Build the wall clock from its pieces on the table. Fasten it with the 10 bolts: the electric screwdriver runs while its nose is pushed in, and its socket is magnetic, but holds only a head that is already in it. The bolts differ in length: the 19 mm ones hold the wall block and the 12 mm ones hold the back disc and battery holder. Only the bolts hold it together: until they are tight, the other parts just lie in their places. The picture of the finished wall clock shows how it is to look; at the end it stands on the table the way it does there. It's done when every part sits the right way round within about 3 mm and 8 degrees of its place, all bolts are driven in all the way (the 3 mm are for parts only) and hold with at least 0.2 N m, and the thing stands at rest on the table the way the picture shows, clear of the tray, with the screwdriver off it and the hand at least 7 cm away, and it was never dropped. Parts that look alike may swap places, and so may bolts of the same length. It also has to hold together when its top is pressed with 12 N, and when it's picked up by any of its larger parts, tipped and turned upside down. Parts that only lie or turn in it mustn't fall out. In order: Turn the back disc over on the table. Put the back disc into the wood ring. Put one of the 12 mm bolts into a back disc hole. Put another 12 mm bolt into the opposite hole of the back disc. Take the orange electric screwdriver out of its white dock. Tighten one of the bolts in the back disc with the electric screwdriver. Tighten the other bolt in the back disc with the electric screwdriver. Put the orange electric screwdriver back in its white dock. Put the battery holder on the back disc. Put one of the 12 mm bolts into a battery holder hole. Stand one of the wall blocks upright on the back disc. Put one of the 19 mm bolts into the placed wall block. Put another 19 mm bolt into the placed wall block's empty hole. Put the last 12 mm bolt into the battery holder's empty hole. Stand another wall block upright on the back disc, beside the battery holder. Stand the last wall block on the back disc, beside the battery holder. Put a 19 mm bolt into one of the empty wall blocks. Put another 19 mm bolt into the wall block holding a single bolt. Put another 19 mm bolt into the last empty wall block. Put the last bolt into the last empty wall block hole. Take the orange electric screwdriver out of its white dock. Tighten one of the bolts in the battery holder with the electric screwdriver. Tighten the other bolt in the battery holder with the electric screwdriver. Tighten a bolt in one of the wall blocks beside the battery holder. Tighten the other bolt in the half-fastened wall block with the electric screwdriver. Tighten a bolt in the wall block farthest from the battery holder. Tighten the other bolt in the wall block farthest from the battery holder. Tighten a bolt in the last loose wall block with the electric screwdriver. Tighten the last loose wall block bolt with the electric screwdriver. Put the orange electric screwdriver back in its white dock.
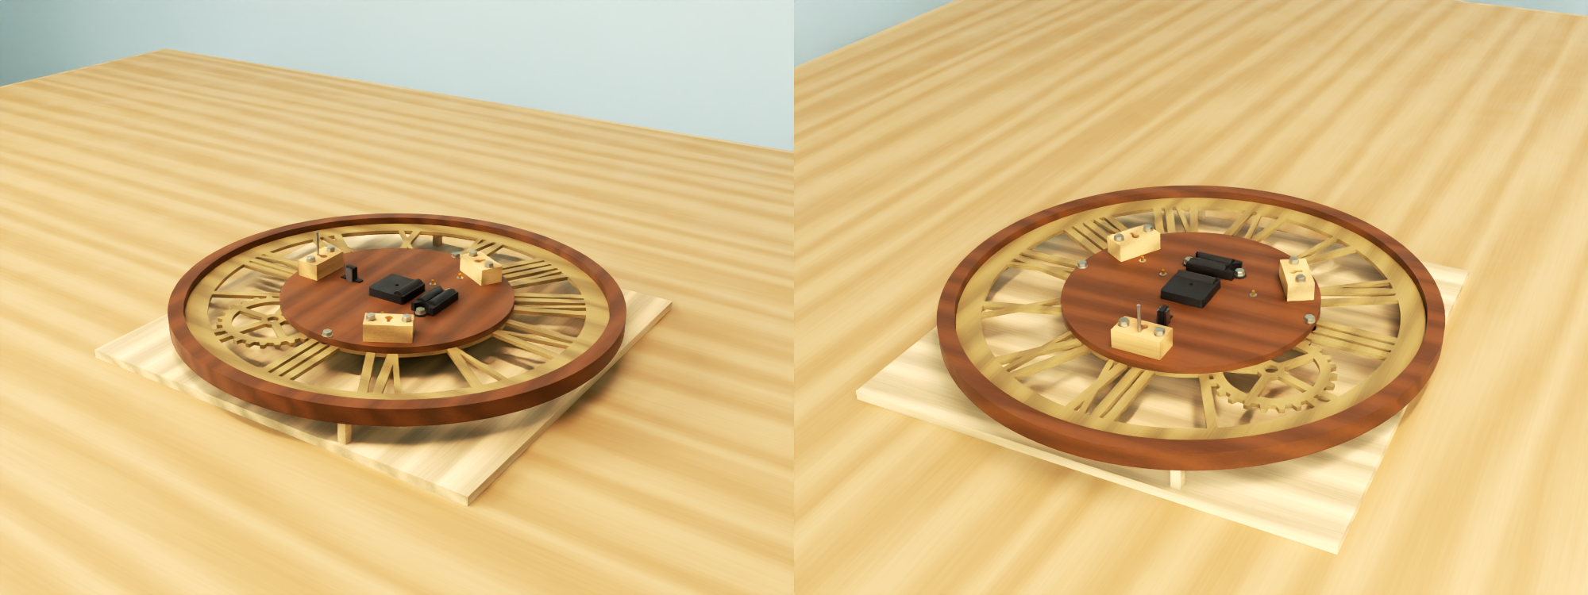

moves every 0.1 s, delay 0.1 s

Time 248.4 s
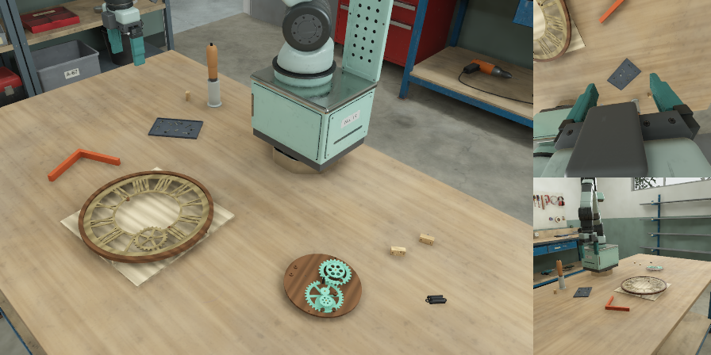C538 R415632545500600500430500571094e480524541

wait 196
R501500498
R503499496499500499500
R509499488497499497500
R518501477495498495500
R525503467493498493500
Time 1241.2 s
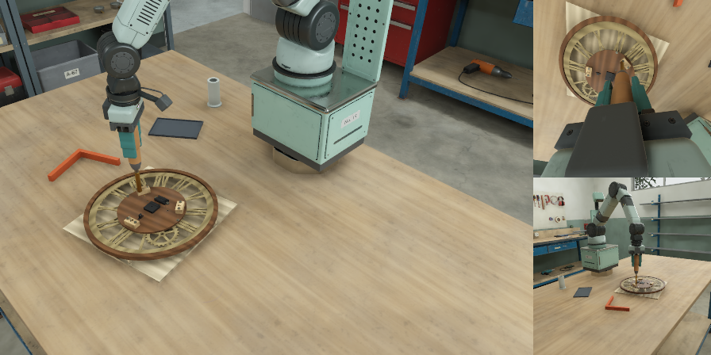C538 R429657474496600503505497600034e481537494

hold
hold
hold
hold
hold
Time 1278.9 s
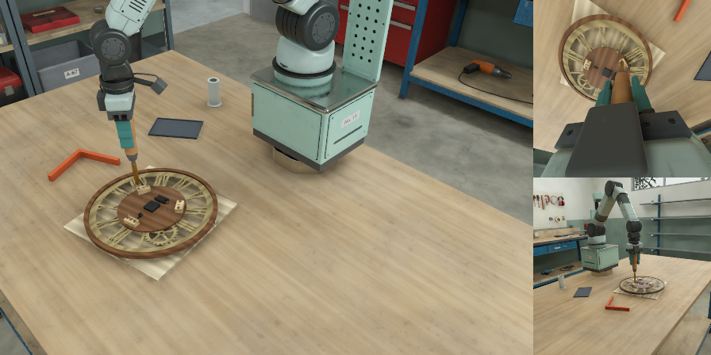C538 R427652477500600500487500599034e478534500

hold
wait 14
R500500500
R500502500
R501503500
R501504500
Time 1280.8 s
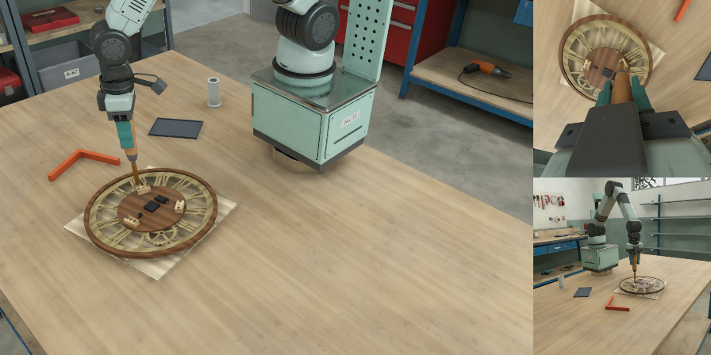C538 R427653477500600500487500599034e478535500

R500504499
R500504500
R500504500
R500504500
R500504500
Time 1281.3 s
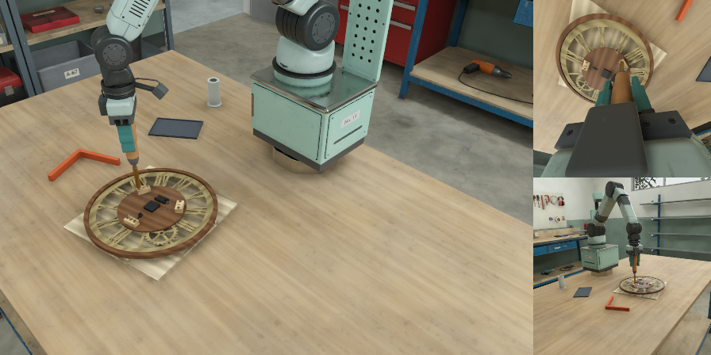C538 R427655477500600500487500599034e477536500

R500505500
R500505500
hold
hold
hold
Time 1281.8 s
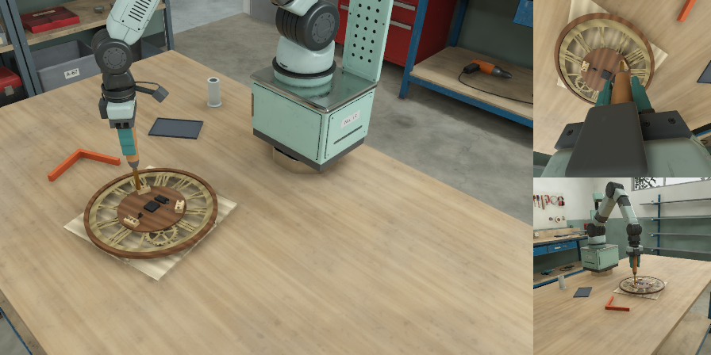C538 R427657477500600500486500599034e476537499

R500504500
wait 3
R500504500
hold
hold
R501504500
hold
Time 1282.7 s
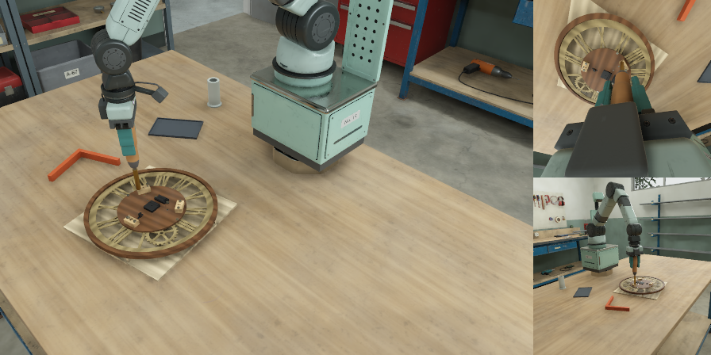C538 R427657477500600500487500599034e476537499

hold
hold
hold
hold
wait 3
R500491500500495500500
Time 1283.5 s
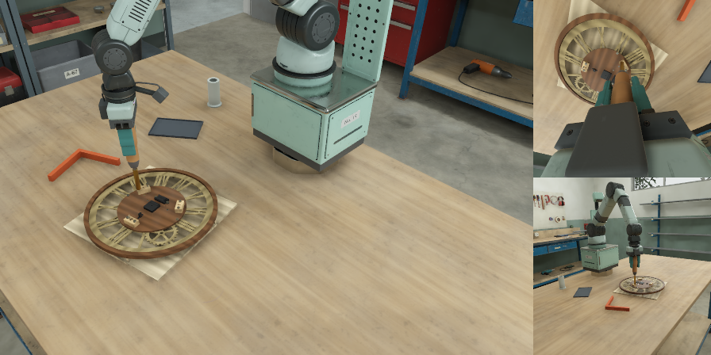C538 R427657477500600500487500599034e476537499

R500472500500488500500
R500470501500488500500
R499483501500494500500
R500497500
hold
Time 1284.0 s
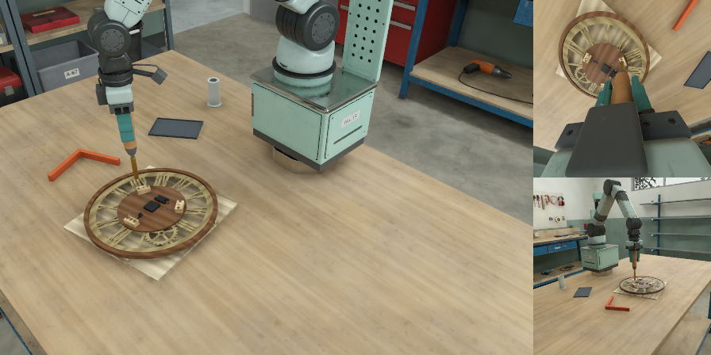C538 R427648477500600500474500596034e480532503

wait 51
R502500501
R509502504
R513503506
R511503505
R508504504
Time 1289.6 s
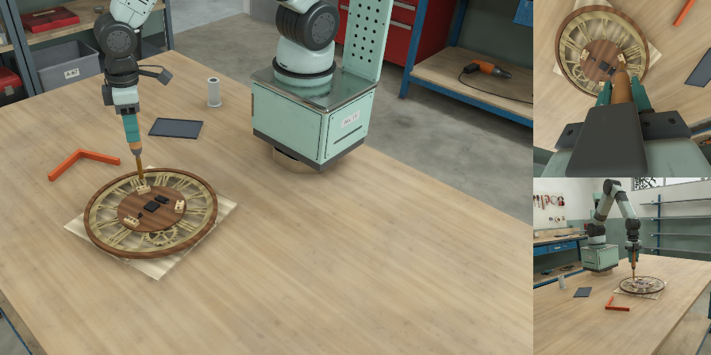C538 R430649479500600500474500597034e481531503

R504505502
R501504501
R500504500
R500504500
R500504500
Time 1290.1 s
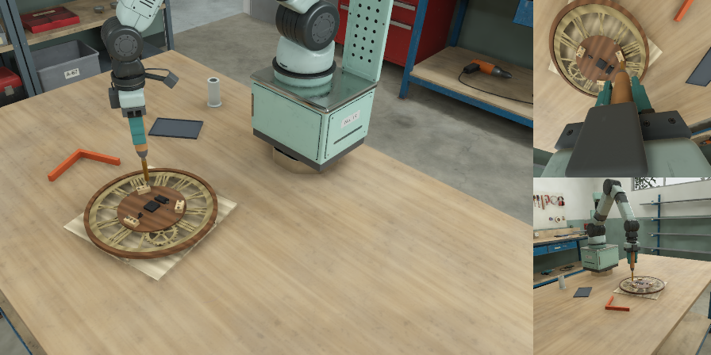C538 R432652480500600500474500597034e481532503

R500504500
R500504500
R500504500
R500504500
R500505500
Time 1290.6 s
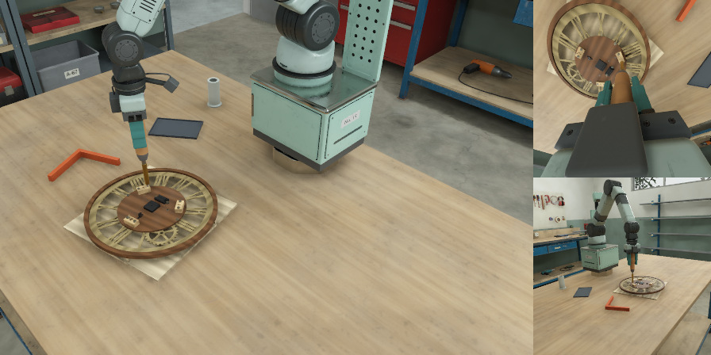C538 R432654480500600500474500597034e479533502

hold
hold
hold
R501503501
R501504501
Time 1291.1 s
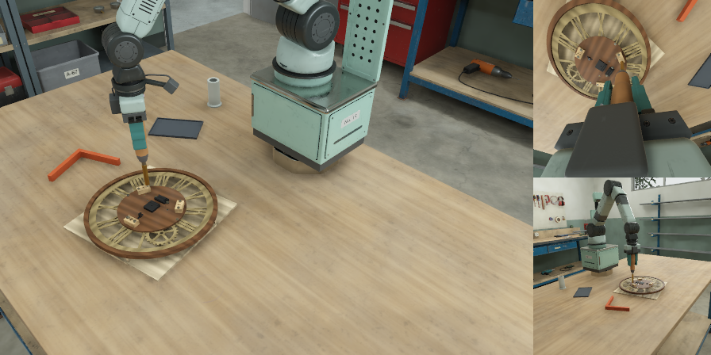C538 R432655480500600500474500597034e479533502

hold
hold
R500503500
R500504501
hold
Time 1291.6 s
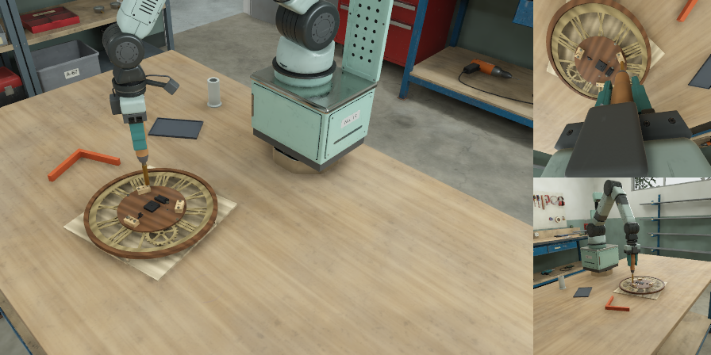C538 R432655480500600500474500597034e479533502

hold
hold
R501504500
hold
hold
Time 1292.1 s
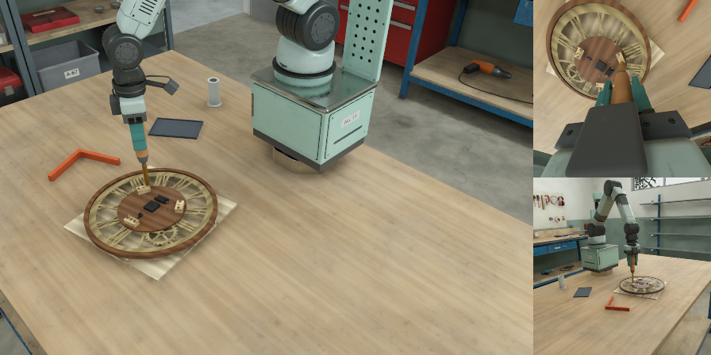C538 R432656480500600500474500596034e478534502

hold
R500504501
hold
hold
hold
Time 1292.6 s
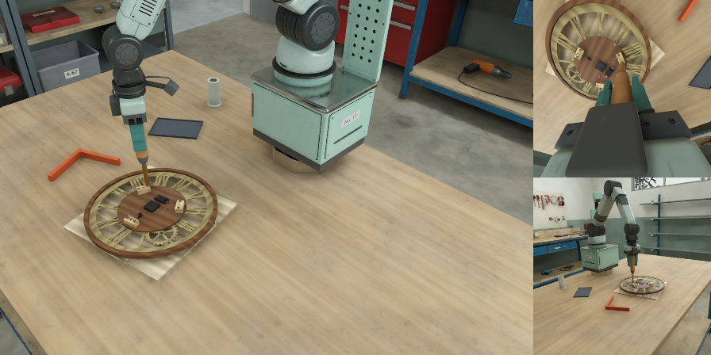C538 R432656480500600500474500596034e478534502

hold
R501504500
hold
hold
hold
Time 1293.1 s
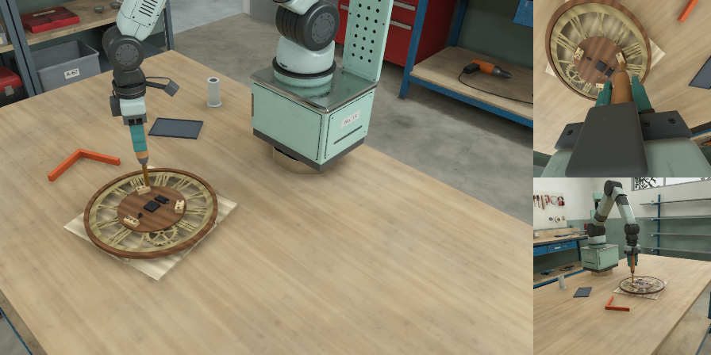C538 R432656480500600500474500597034e478534502

R500504501
hold
hold
hold
hold
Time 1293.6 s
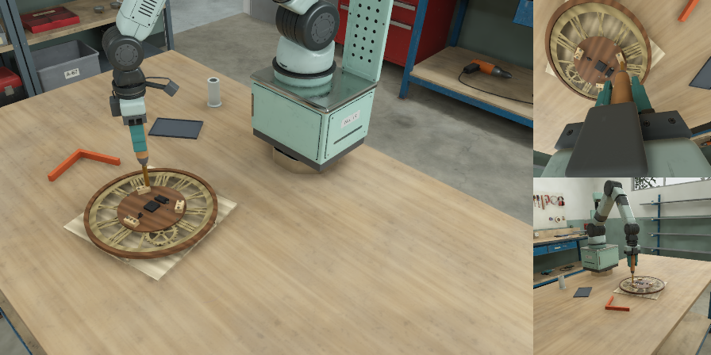C538 R432656480500600500474500596034e478534502

hold
R501504501
hold
hold
hold
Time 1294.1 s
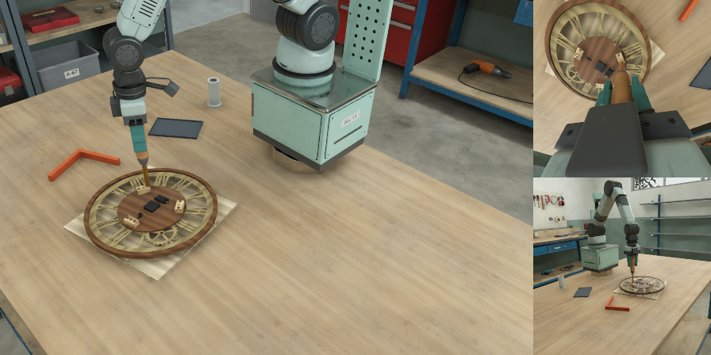C538 R432657480500600500474500596034e478534502

hold
R500504500
hold
hold
hold
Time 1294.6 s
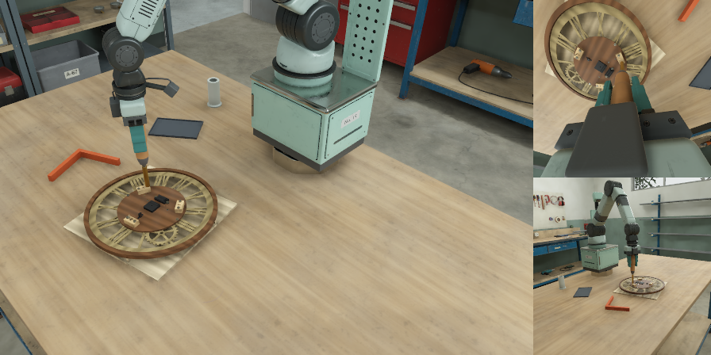C538 R432657480500600500474500596034e478534502

R501504501
hold
hold
hold
hold
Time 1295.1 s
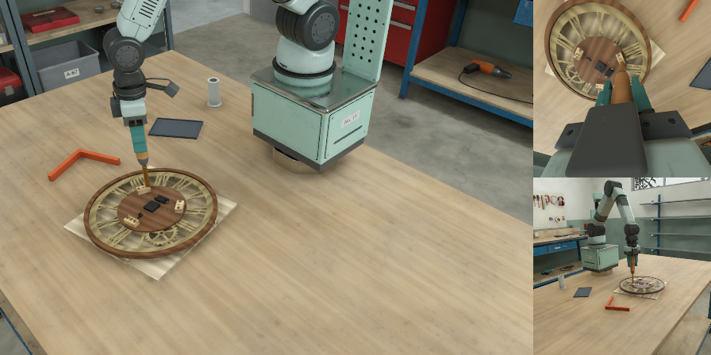C538 R432657480500600500474500596034e478534502

hold
R500504501
hold
hold
hold
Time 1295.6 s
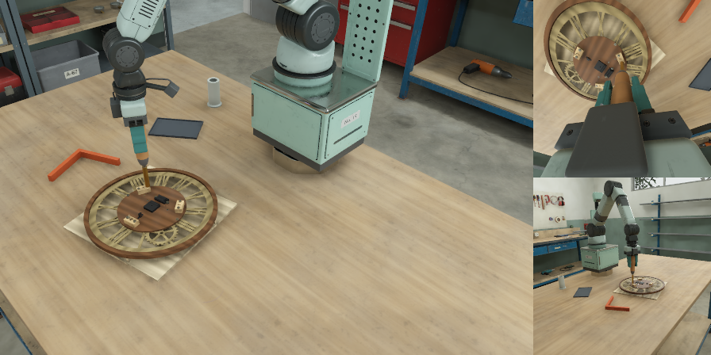C538 R432657480500600500473500596034e478534502

R501504501
hold
hold
hold
hold
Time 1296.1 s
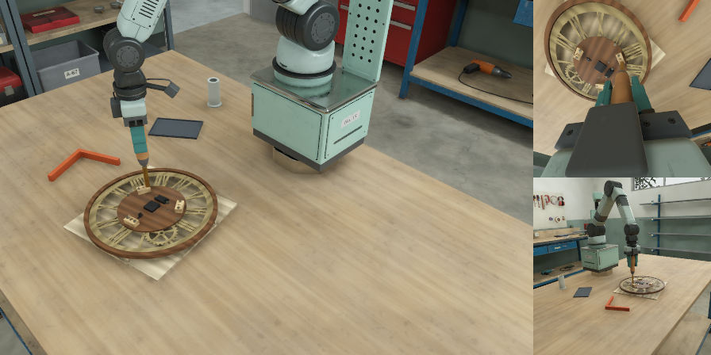C538 R432657480500600500474500596034e478534502

hold
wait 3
R500493501501496500500
R500473501501488500500
R500468501500487500500
R500480500
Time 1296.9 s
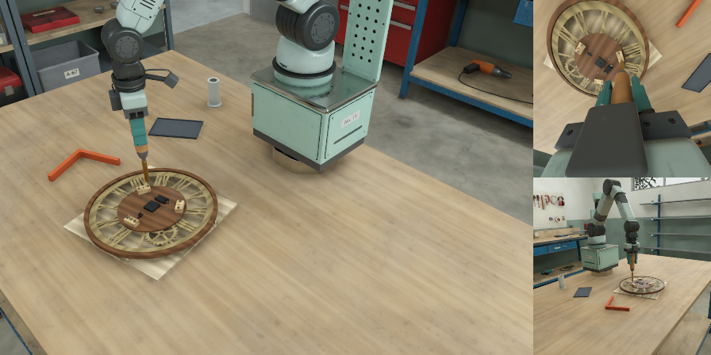C538 R432650480499600500463499593034e480532504

hold
hold
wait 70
R500498502
R501496504
R503492512500502500500
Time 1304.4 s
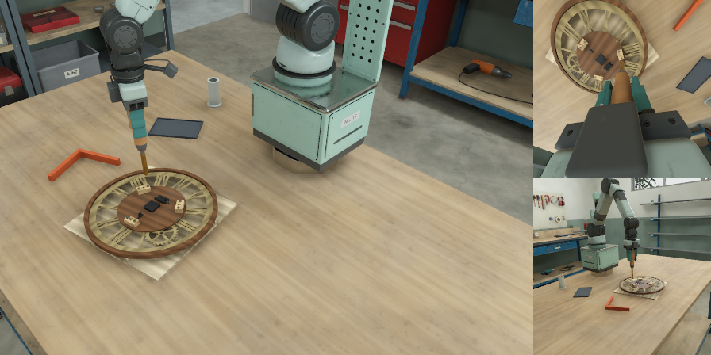C538 R432647481500600500461500592034e482529506

R506488523500504500500
R509485534500506500500
R511486542500507500500
R512489547500507500500
R513492549501507499500
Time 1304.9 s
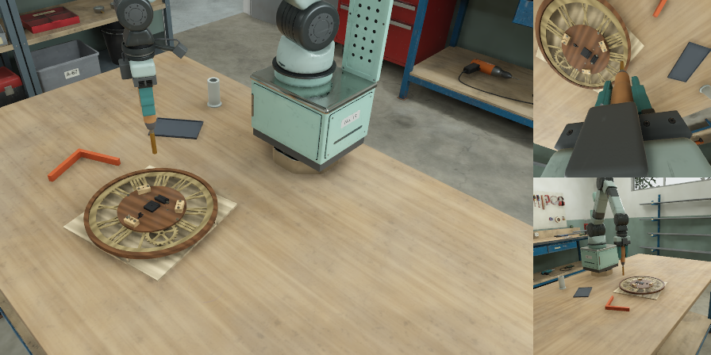C538 R436642495499600500468500595034e488523514

R514493550501507499500
R513493548500507500500
R513494548500508500500
R513495549500508500500
R513495549500508500500
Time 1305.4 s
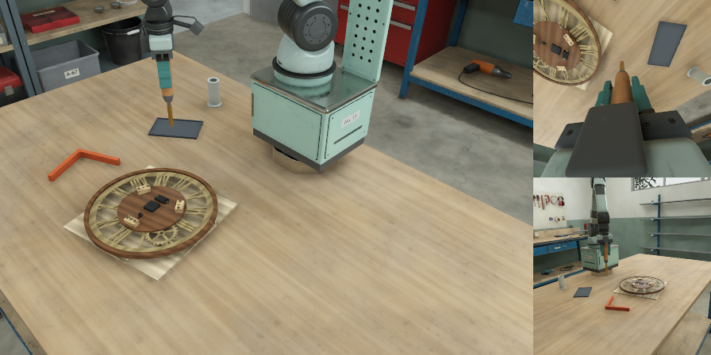C538 R443638525500600500484500599034e495517526

R513495547501507500500
R514496548501507500500
R515497549500508500500
R514497548500508500500
R514498549500508499500
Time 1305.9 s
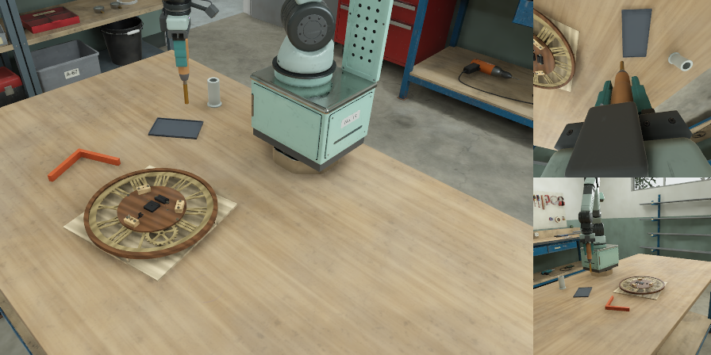C538 R450636551499600500498500600034e500515536

R513498548500508499500
R513498548501507500500
R513498547501507500500
R513499547500508500500
R513502547500508500500
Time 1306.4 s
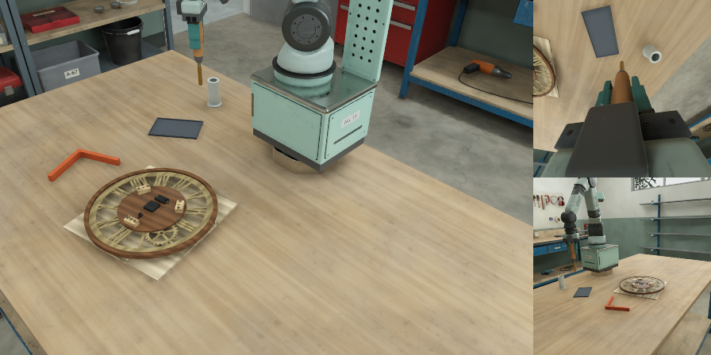C538 R456636575500600500511500599034e499516544

R514505548500507500500
R512507543500507500500
R509508535501506500500
R506506523501504500500
R503503512
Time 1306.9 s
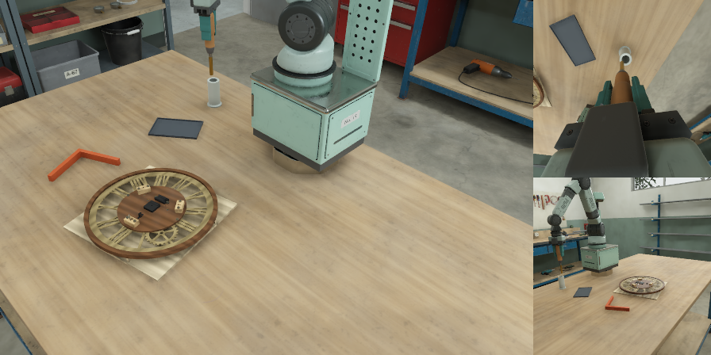C538 R462639600500600500525500597034e493520554

R501501504
hold
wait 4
R500500500
R500502500
R500507499
